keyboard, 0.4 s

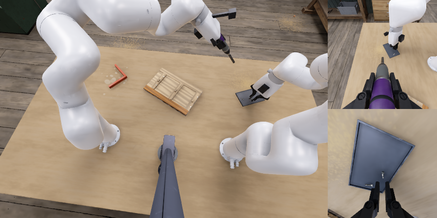R 521 733 411, -17 98 -13, 62 0 -79, 11. L 252 468 547, 73 67 -9, -12 0 -99, 29. Camera 785, 0 91 41, 100 0 0

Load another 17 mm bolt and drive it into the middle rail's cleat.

L> d1 f2 x29
